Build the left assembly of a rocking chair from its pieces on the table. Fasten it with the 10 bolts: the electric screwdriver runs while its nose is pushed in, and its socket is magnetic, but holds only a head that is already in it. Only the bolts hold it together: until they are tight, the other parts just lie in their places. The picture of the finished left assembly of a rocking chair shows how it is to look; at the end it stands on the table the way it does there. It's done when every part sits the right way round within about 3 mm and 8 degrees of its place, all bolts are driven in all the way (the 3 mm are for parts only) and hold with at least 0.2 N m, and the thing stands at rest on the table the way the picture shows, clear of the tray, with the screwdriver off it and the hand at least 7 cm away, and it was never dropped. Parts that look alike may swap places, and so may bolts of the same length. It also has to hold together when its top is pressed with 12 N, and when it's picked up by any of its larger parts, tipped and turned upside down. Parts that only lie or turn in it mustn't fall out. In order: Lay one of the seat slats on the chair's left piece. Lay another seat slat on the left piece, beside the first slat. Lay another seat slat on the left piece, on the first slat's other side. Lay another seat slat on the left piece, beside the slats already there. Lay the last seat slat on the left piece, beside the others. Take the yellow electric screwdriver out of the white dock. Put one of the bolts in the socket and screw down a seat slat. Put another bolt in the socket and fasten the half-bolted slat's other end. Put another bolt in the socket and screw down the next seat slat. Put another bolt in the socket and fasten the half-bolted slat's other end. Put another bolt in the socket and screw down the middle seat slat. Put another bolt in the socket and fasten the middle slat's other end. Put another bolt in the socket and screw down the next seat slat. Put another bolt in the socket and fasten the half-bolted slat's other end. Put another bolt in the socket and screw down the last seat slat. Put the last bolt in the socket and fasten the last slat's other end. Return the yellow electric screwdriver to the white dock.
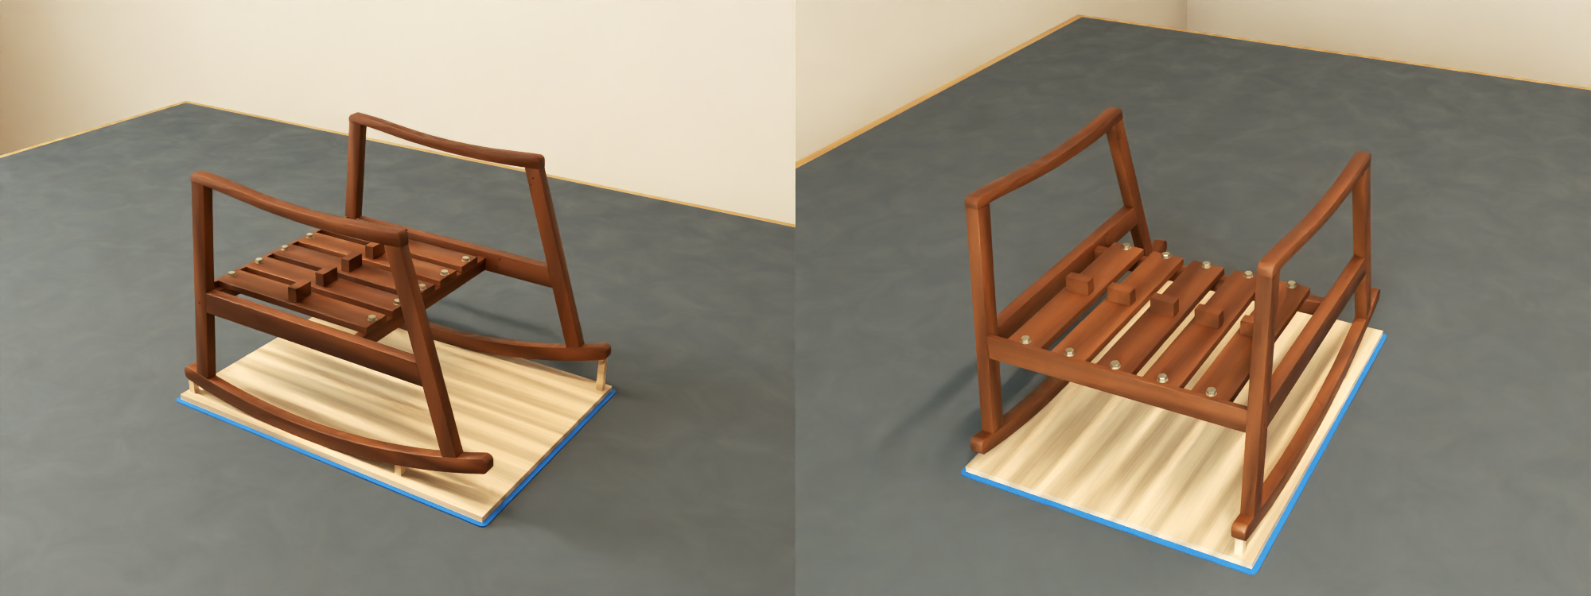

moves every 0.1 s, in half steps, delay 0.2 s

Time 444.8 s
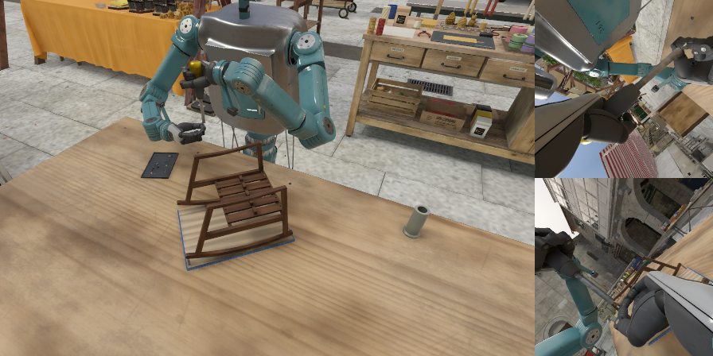C540 R456621451598483510510496401000t518542606i519552607m507545565e385635539 L439580448401508486513496401000t536437603i520465570m505465570e539618445

hold
hold
Li502490485
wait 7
Li501489485
hold
hold
hold
hold
hold
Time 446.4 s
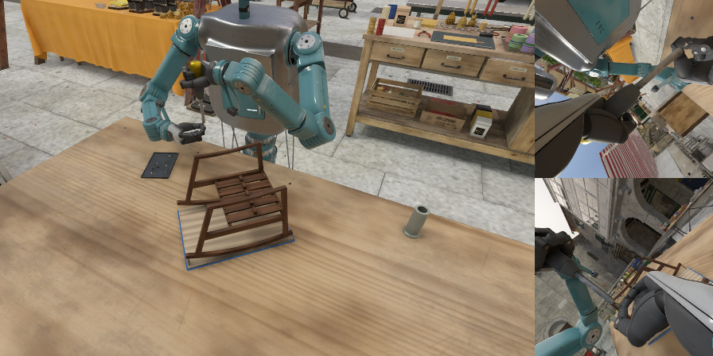C540 R456621451598483510510496401000t518542606i519552607m507545565e385635539 L439580448401508486513496401000t535437603i519464570m505465570e539618445

hold
Li502490485
hold
hold
hold
hold
Li503490485
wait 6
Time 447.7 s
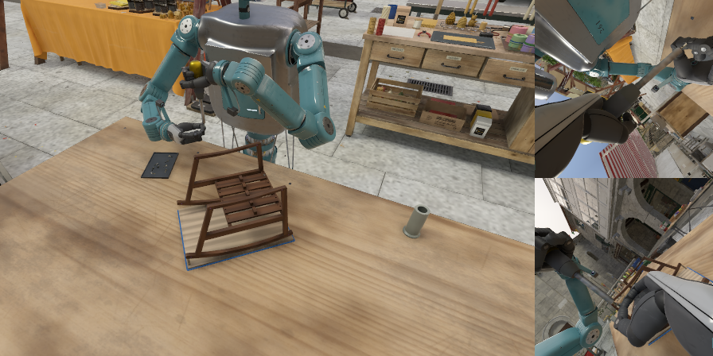C540 R456621451598483510510496401000t518542606i519552607m507545565e385635539 L439580448401508486513496401000t536437603i520465570m505465570e539618445

hold
Li502489485
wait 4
R491506501499498504500 L501492496
R474516501498496510500 L505480487501498498500
R456526505495488526500t500501499i500499500m500500501 L512472468501494498500
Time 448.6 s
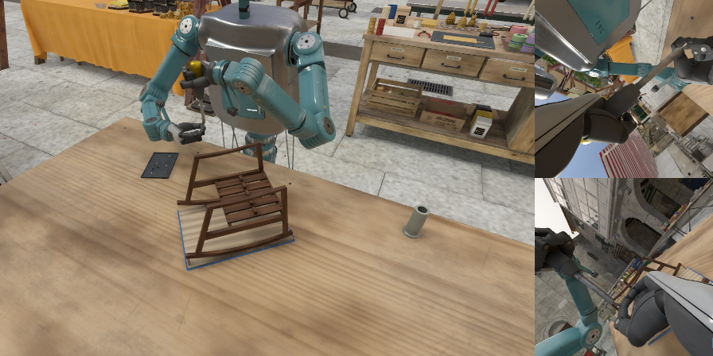C540 R456621451598483511510496401000t518542606i519552607m507545565e385635539 L439579448401508486513496401000t536437603i520465570m505465570e539618444

R446532514489478547500t500499500i500501501m500499504 L520466446500490500500
R446532518484470565500t499496501i499504501m500498505 L525468426500484500500
R453526519476464574500m500497505 L527472416500476500500
R458522514469462578500t500496501i499504501m499500506 L528480412501470498500
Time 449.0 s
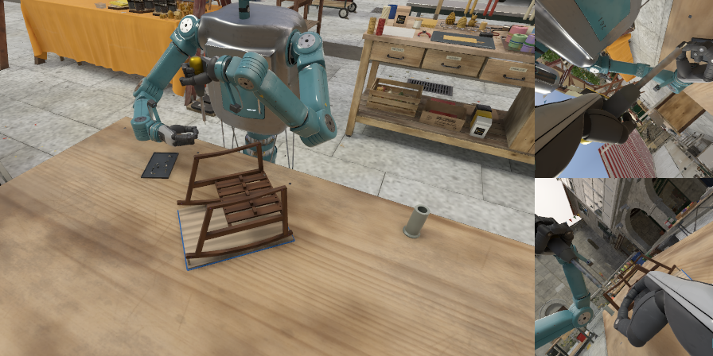C540 R446628454597508522522495403000t518541606i519553607m507544567e377626536 L442574439402508481518496402000t536437603i520465570m505465570e541613442

R463520514464462578500e472422462 L528486412500466500500i501489485
R467520515459462575500t500498500i500502500 L528494412500468500500
R466520517453460570500m500501501 L532502409500472500500
R459528523448462564500t500498500i500501500 L532522414500480500500
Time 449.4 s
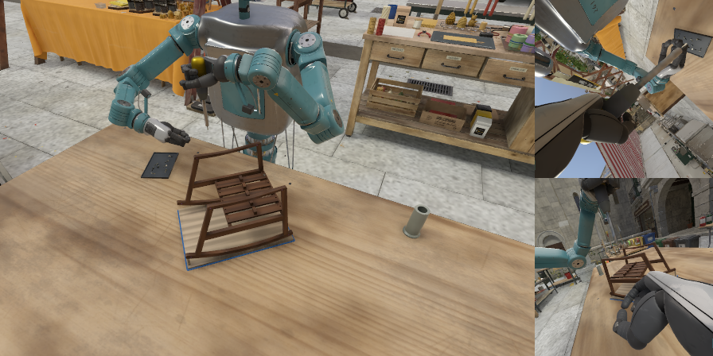C540 R437635458568564536551494414000t518537607i518557608m506543574e371610529 L448570420408508461539496408000t536437603i519465570m505465570e546610441

R448538530446464559500t500499500e470472534 L525550426501488498500e517514511
R438550535455470545500 L514574450501492498500
R431556532473482526500 L507590475i502489485
R431562530488492510500 L503594493
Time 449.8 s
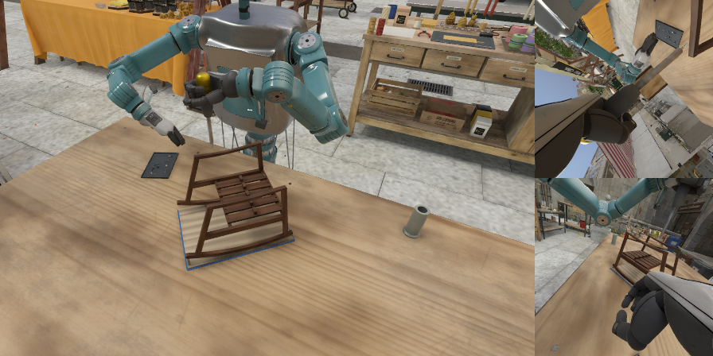C540 R425643462523596518575494434001t518536606i519559608m506544574e365605535 L454577403414508450550496414000t535437603i519464570m505465569e549613443

R437558526 L502584501
R452550520 L501564503
R475540510 L499544502
R490528503 L500528500i503490485
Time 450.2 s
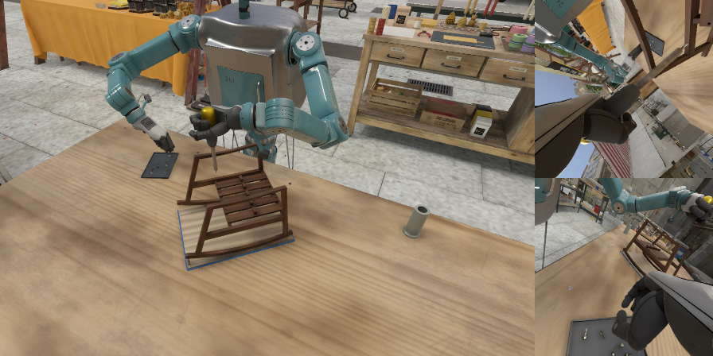C540 R411656468515598510579494439001t518535606i518559608m506544574e363608544 L455596401415508449551496414000t535437603i519464570m505465569e551622449

R499516502 L500516500
R501508503 L500506500
R502504501 L499502502
hold
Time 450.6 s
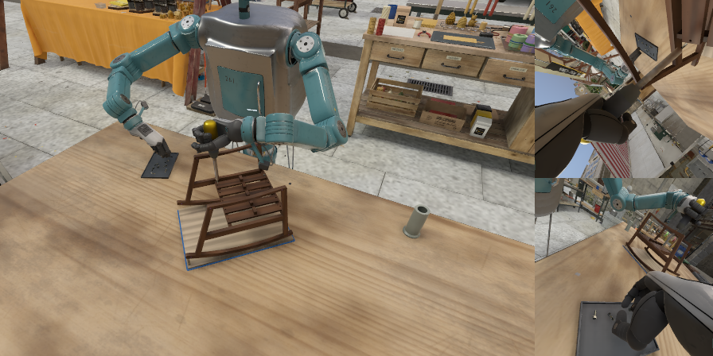C540 R409661469515598510579494438001t518535606i518559608m506544574e363610545 L455601401415508449551496414000t536437603i520465570m505465569e551624450

hold
hold
hold
hold
hold
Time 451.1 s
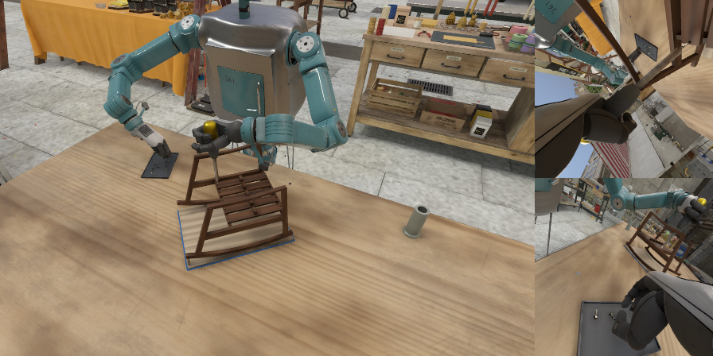C540 R409661469515598511579495438001t518535606i518559608m506544574e363610545 L455601401415508449551496414000t536437603i520465570m505465569e551624450

Li502489485
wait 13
Li501489485
hold
hold
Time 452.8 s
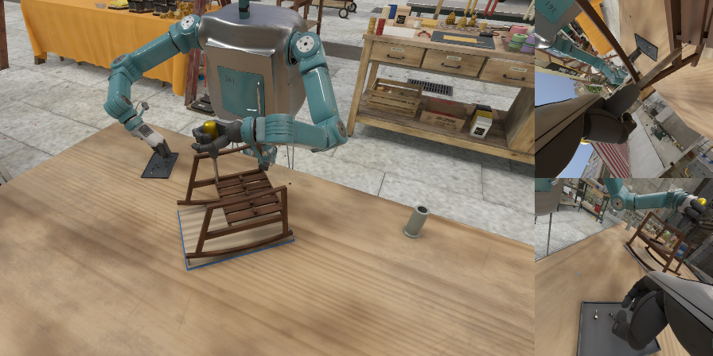C540 R409661469515598511579495438001t518535606i518559608m506544574e363610545 L455601401415508449551496414000t536437603i520465570m505465569e551624450

hold
hold
Li502489485
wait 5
L500500500i503489485
L498502499
L498506499
hold
L500502500
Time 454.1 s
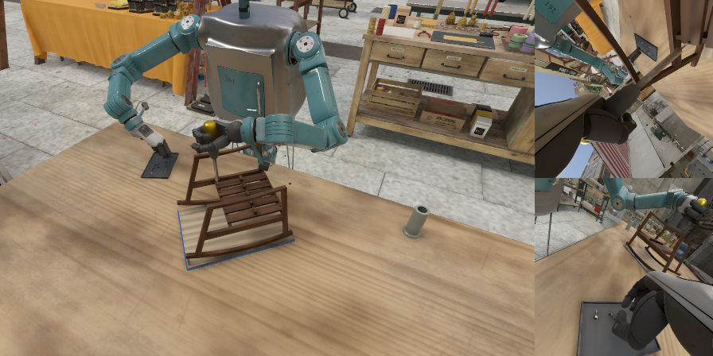C540 R409661469515598511579495438001t518535606i518559608m506544574e363610545 L454602401415508449551496414000t536437603i520464570m505465569e551624450

L500502500e507498498
hold
L500502500
hold
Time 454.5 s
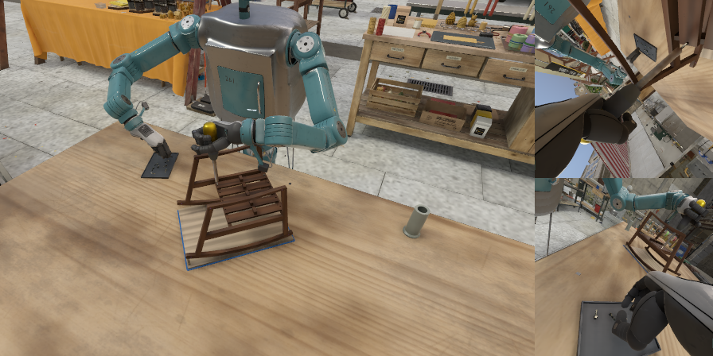C540 R409661469515598511579495438001t518535606i518559608m506544574e363610545 L454603401415508448551496414000t536437603i520465570m505465569e551624450

L499502502
L500504500
L500504500i502489485
L499504502
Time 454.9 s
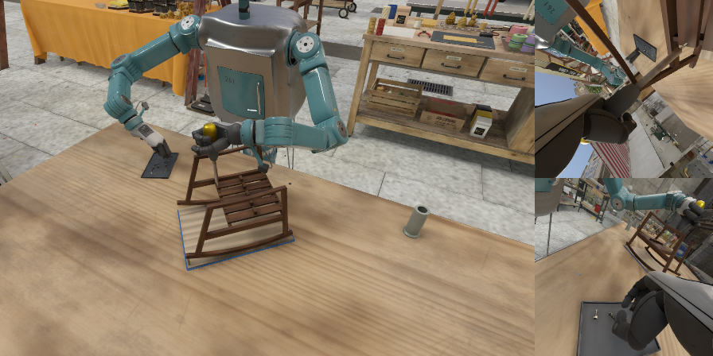C540 R409661469515598511579495438001t518535606i518559608m506544574e363610545 L454603401415508449551496414000t536437603i520465570m505465569e551625450

hold
L500502500
L500502500
L500504500
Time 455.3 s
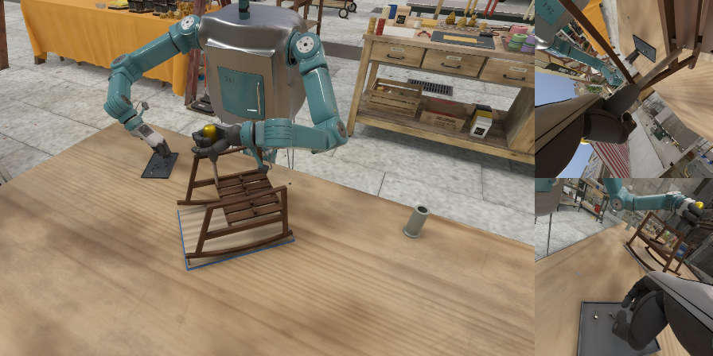C540 R409661469515598511579495438001t518535606i518559608m506544574e363610545 L454604401415508449551496414000t536437603i520465570m505465569e551625451

hold
L500502500
hold
hold
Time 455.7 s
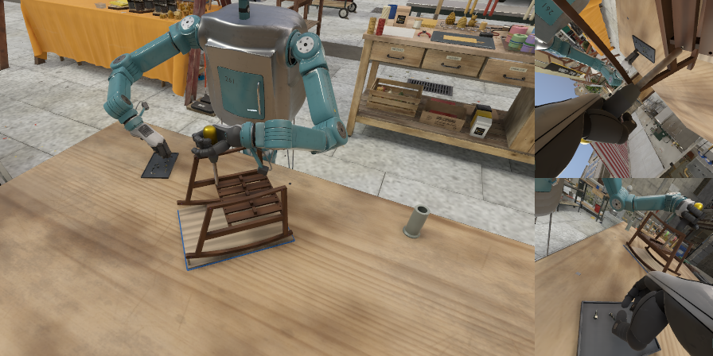C540 R409661469515598511579495438001t518535606i518559608m506544574e363610545 L454605401415508449551496414000t536437603i520465570m505465569e551625451

hold
hold
hold
hold
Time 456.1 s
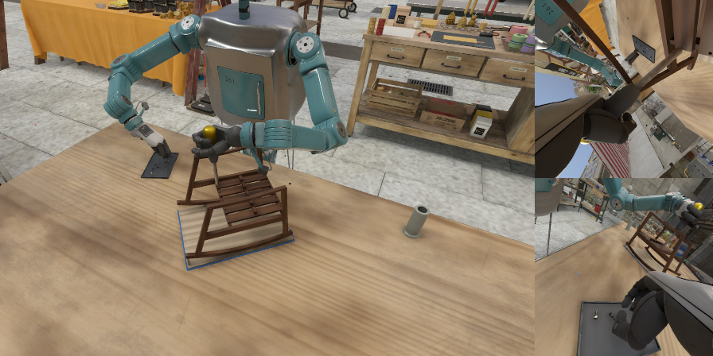C540 R409661469515598511579495438001t518535606i518559608m506544574e363610545 L454605401415508449551496414000t536437603i520465570m505465569e551625451

hold
hold
hold
hold
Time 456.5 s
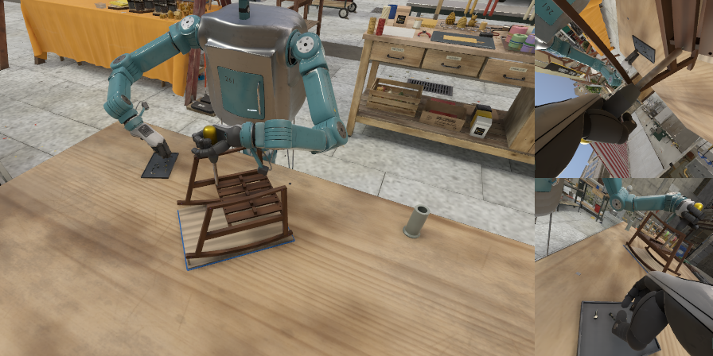C540 R409661469515598511579495438001t518535606i518559608m506544574e363610545 L454605401415509449551496414000t536437603i520465570m505465569e551625451

L500502500
L500506500
hold
L500508500
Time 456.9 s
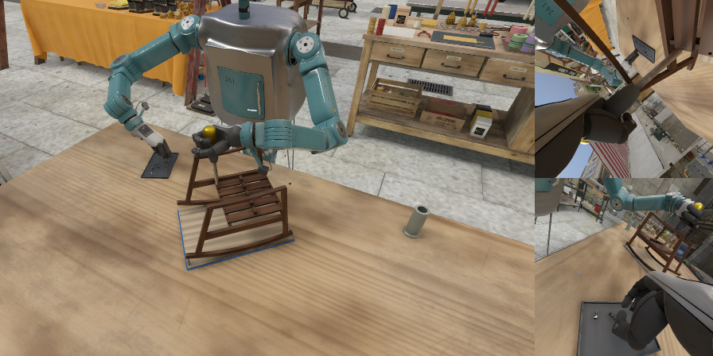C540 R409661469515598511579495438001t518535606i518559608m506544574e363610545 L454605401415508449551496414000t536437603i520465570m505465569e551625451

L500508500i502489485
hold
L500508500
hold
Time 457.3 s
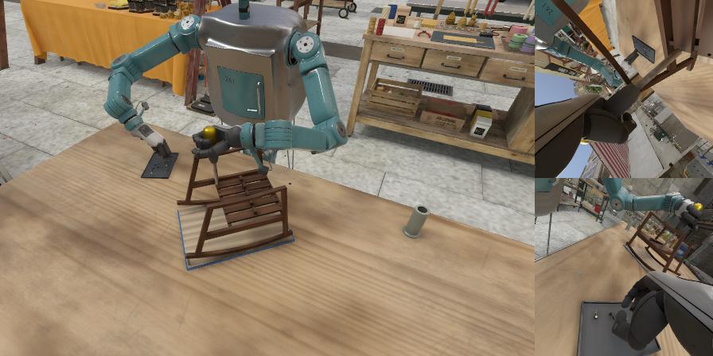C540 R409661469515598510579495438001t518535606i518559608m506544574e363610545 L454605401415509449551496414000t536437603i520465570m505465569e551625451

L500508500
L500508500
hold
L500508500
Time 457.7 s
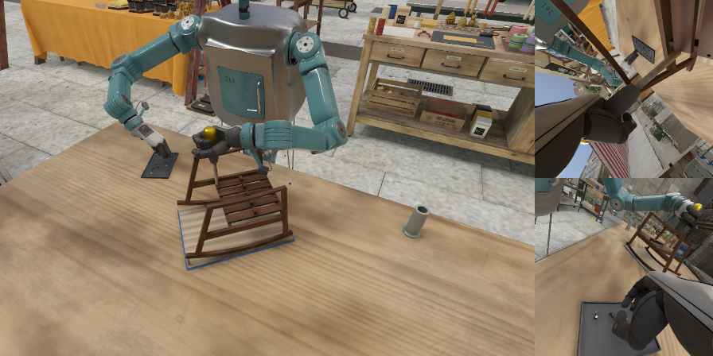C540 R409661469515598511579495438001t518535606i518559608m506544574e363610545 L454606401415509449551496414000t536437603i520465570m505465569e551625451

hold
hold
hold
L500508500e470526517
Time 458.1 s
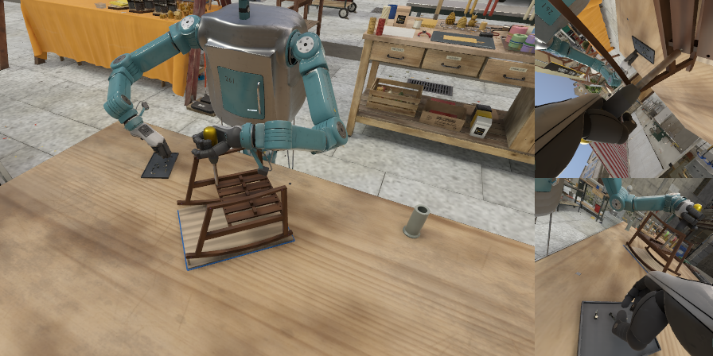C540 R409661469515598510579495438001t518535606i518559608m506544574e363610545 L454606401415509449551496414000t536437603i520465570m505465569e551625451

hold
R500504500
R500506500
R500508500 L500508500
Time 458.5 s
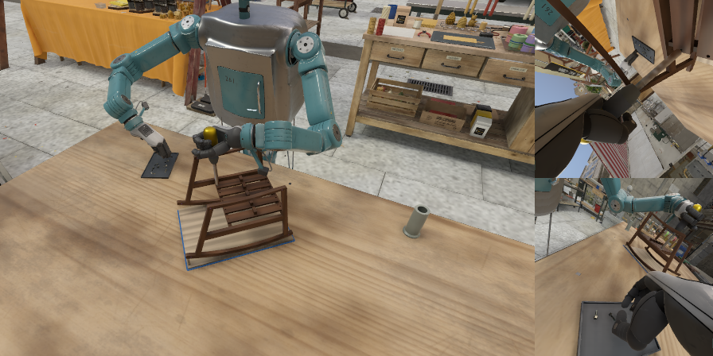C540 R409661469515598510579495438001t518535606i518559608m506544574e363610545 L454606401415509449551496414000t536437603i520465570m505465569e548628453

R500510500 L500508500
R500512500
R500512500499502502500
R500512500 L500508500
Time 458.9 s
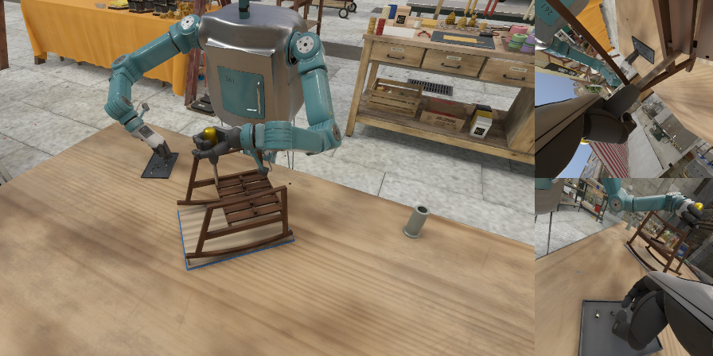C540 R409663469515598511579495439001t518535606i518559608m506544574e364611545 L454606401415509449551496414000t536437603i520465570m505465569e548628453

R500510500
R501510498
R501510498 L500508500
R500512500 Lm501488488
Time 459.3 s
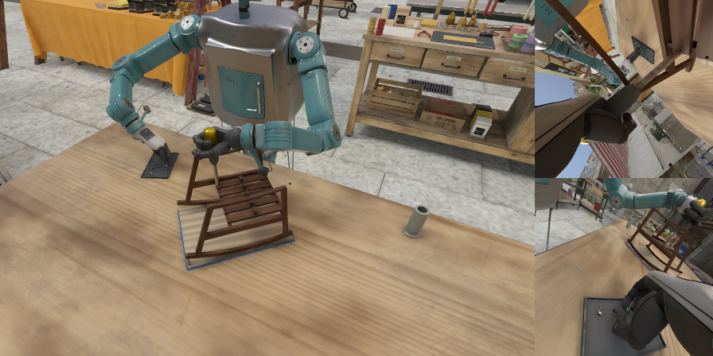C540 R409665469514598510578495438001t518535606i518559608m506544574e364612545 L454606401415509449551496414000t536437603i520465570m505465569e548628453

R500512500 L500508500
R500510500e499498497
R500508500
R500506500 L500508500
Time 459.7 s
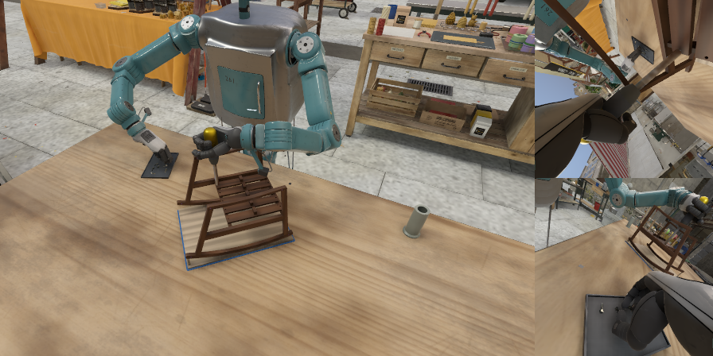C540 R409668469514598510578495438001t518535606i518559608m506544574e364612545 L454607401415509449551496414000t536437603i520465570m506465569e548628453

R500506500
R500506500 L500508500
R500508500
R500500500
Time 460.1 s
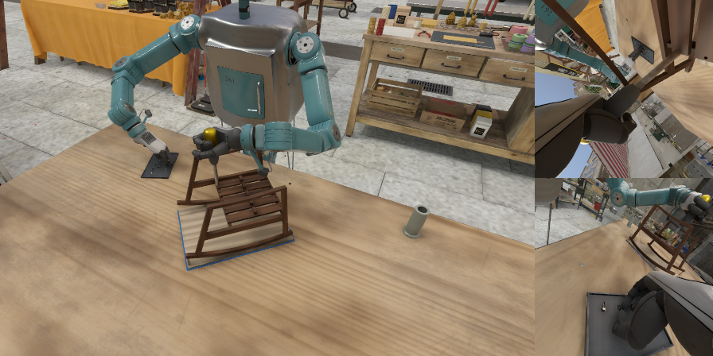C540 R409669469514598510578495438001t518535606i518559608m506544574e364612545 L454607401415509449551496414000t536437603i520465570m506465569e548628453

hold
Lm500488488
hold
hold
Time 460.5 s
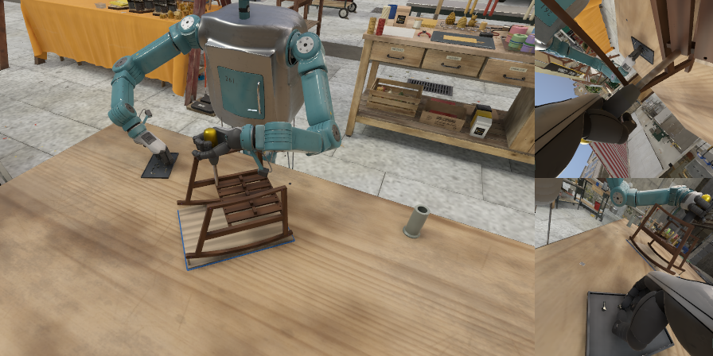C540 R409669469514598510578495438001t518536606i518559608m506544574e364612545 L454607401415509449551496414000t536437603i520465570m506465569e548629453

hold
hold
R501502498 L500508500
R501504498i500499500 L500508500
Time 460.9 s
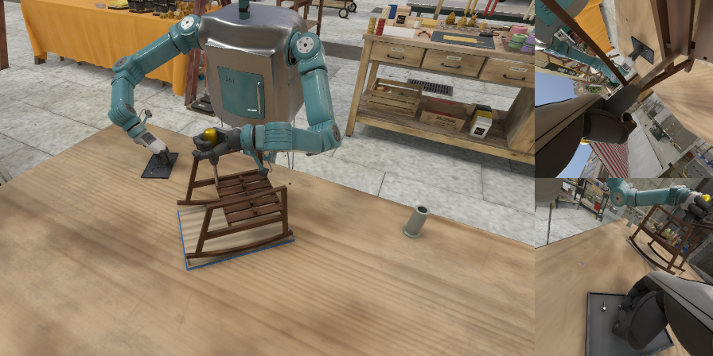C540 R409669469514598510578495438001t518535606i518559608m506544574e364612545 L454607401415509448552496415000t536437603i520465570m505466569e548629453

R500506500t500501499i500498499 L500508500
Rt500503499i500496498m500500498 Lm500488489
Rt501505498i501495497m500500497
R502506501m500500497 L500510500
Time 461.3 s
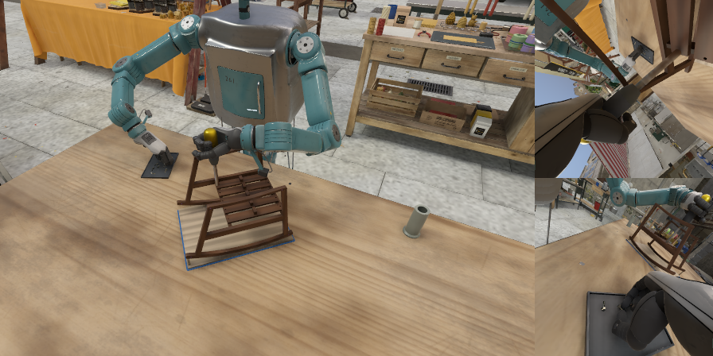C540 R409669469514598510578495438000t518536605i518558608m506544574e364613545 L454607401415509448551496414000t536437603i520465570m505466569e548629453

Rt500503499m500500497
Rt500502500i500498500m500500497 L500508500
Rm500500497
Rt500502500i500497499m500500497
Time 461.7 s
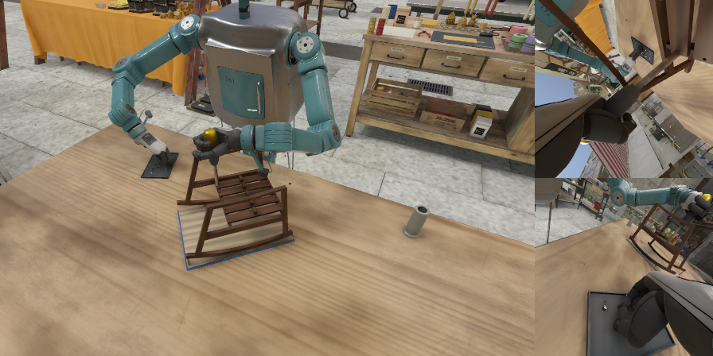C540 R409670469514598510578495438000t518540604i519554606m506544570e364613545 L454607401415509449551496414000t536437603i520465570m505465569e548629453

Rt500503500m500500497
R500502500m500500497 L500510500
Rt500503499m500500497 Li503489486m501488489
Ri500496499
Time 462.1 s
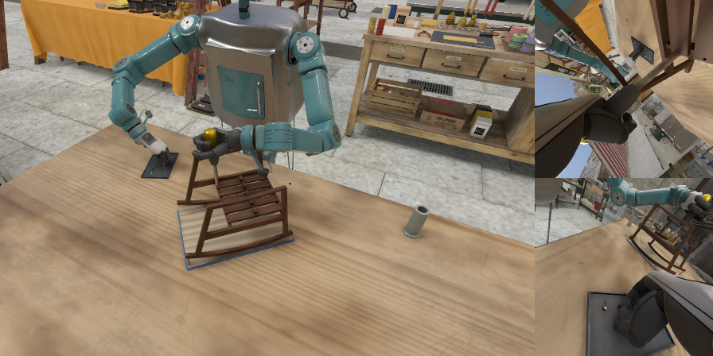C540 R409670469514598510578495438000t518540604i519554606m506544566e364613545 L454607401415509449551496414000t536437603i520465570m505465569e548629453

Ri501496498m500501498
hold
Rm500501499
Rt500504499
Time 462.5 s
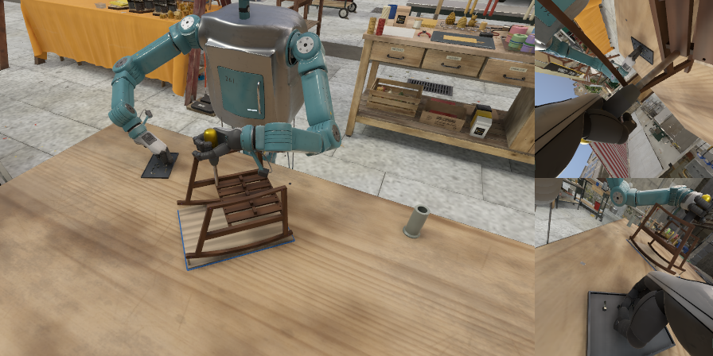C540 R409670469514598510578495438000t518540605i519554607m506544563e364613545 L454607401415509449551496414000t536437603i520464571m506465570e548629453

hold
Li502489485
R500498500t500502500i500497499 L500506500
R501490498i500498499 L498500499
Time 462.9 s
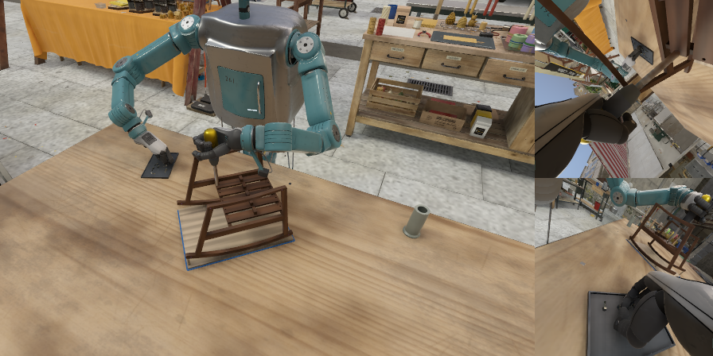C540 R409669469514598510578495438000t518541605i519554607m506545563e364613545 L454607401415509449551495414000t536437603i520464571m506465570e548629453

R499482497t500501500m500500501 L499496502
R499480497i500499499m500500502 L499494502
R498484499m500499503 L500490500
R500490500t500500499m500499503 L500482500m500488488
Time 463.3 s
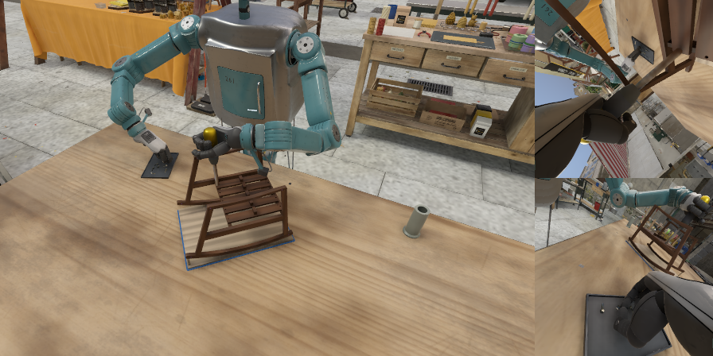C540 R409667469514598510578495438000t518540605i519554607m506545564e364612545 L454606401415509449551495414000t536437603i520464571m506465570e548628453

R500492500 L502476501
Rt500501500i500499500m500500502 L502484501
R500498500t500501500m500500502 L500492500
hold
